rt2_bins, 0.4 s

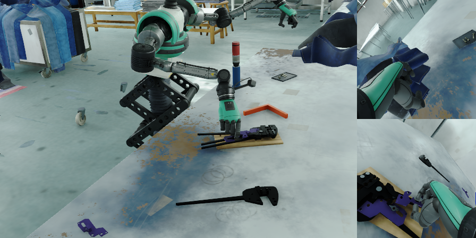R 479 -619 36, -1 1 -100, 34 -94 -1, 5, tips 17 33 107, 18 62 108, 7 43 68, -10 42 59, -22 41 54. L 636 449 183, -1 2 -100, -89 46 2, 27, tips 16 -18 107, 16 -76 107, 6 -44 74, -10 -40 66, -21 -39 60. Base. Camera 676 -1855 720, -28 86 -43, 96 27 -9

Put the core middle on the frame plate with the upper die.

0 128 129 133 128 128 128 238 128 128 127 128 128 128 127 129 131 128 127 132 127 128 129 128 128 128 128 128 128 185 128 128 128 128 128 128 128 128 128 128 128 128 128 128 128 128 128 128
